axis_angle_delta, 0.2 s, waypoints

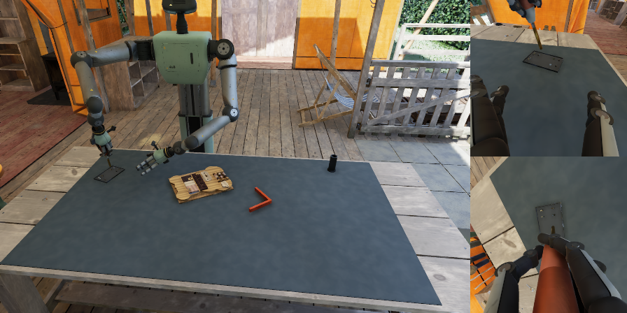R 473 -380 178, -27 -16 -95, 38 89 -26, 26, tips 0 -15 144, 23 -7 144, 0 29 148, -23 -1 146. L 413 -193 86, 0 -91 -42, -100 0 0, 126, tips 0 76 145, 23 -102 130, 0 -74 147, -23 -102 129. Base. Camera 1807 441 987, -85 -7 -52, -8 100 0

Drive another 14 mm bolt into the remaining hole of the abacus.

right position: 0.7 -1.2 -0.2; rotation: -0.11 -0.33 -0.94 23.2; gripper: 1.1; thumb: 0.0 2.5 -1.3; index: 0.0 -0.3 -0.1; middle: 0.0 -3.1 -1.3; ring: 0.0 -0.1 0.0
left position: 0.0 -0.1 0.0; thumb: 0.0 0.0 0.0; index: 0.0 -0.1 -0.2
base: 0.0 0.0 0.0
